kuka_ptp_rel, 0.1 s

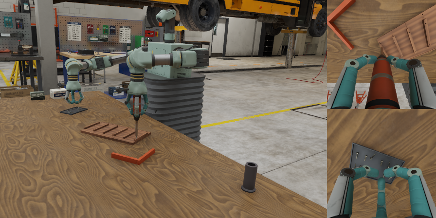R joints 73 32 -73 77 -145 116 -17, 585 -219 45, 0 0 -100, -93 -36 0, 14, tips 0 -15 133, 13 7 133, -13 7 133. L joints 104 64 -106 91 -117 105 -67, 491 439 144, -1 0 -100, 50 -87 -1, 27, tips 0 23 145, 18 -9 145, -18 -9 145. Torso joints 293. Base. Camera 1074 1505 502, -54 -80 -27, -83 55 4

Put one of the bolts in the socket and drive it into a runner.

R: GRIP(13.5)
L: PTP_REL {A1 -0.07, A2 -0.05, A3 -0.01, A4 -0.10, A5 0.03, A6 -0.09, A7 -0.01}
L: GRIP(11.7)
